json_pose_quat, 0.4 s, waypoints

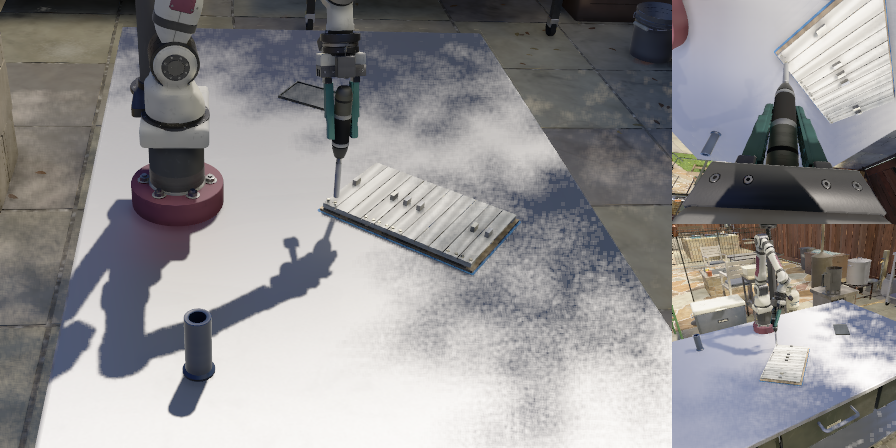R 294 -51 177, 4 -34 -94, 99 12 0, 31. Camera 69 -1439 925, 13 82 -56, 99 -12 7
{"arm": {"position": [0.294, -0.051, 0.177], "rotation": [0.132, 0.652, 0.738, -0.115], "gripper": 0.031}}

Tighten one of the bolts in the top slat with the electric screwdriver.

{"arm": {"position": [0.292, -0.052, 0.170], "rotation": [0.133, 0.651, 0.738, -0.116], "gripper": 0.000}}
